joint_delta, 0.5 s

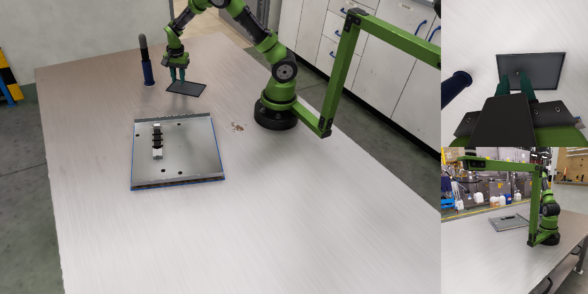R joints 29 38 -31 101 7 52 45, 258 -361 38, -3 -7 -100, -80 60 -2, 26. Camera 634 802 752, -33 -66 -67, -90 44 0

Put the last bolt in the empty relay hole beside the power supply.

R340452414670428164532492
